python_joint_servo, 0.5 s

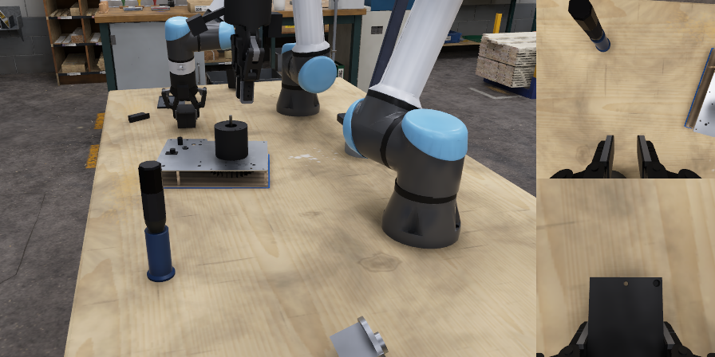R joints 1 7 134 139 104 99, 450 -338 44, -4 -26 -97, -99 13 0, 54. L joints -18 -26 117 93 88 -15, 402 381 301, 5 -2 -100, 4 -100 2, 24. Camera 562 1199 510, -22 -88 -41, -97 24 0
right.servo_j([0.018, 0.128, 2.332, 2.424, 1.821, 1.729])
right.gripper.move(0.054)
left.servo_j([-0.309, -0.453, 2.042, 1.621, 1.533, -0.265])
left.gripper.move(0.024)

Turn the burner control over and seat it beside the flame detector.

right.servo_j([0.001, 0.086, 2.141, 2.020, 1.646, 1.570])
right.gripper.move(0.044)
left.servo_j([-0.245, -0.625, 2.282, 1.975, 1.210, 0.205])
left.gripper.move(0.085)
